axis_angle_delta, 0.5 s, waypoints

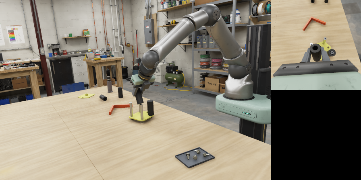R 602 -186 156, 0 -61 -79, -100 0 0, 32. Base. Camera 1106 687 426, -48 -85 -24, -86 50 -7

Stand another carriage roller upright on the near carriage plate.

position: 0.0 0.6 -0.4; rotation: -0.91 -0.41 -0.01 0.7; gripper: 2.3
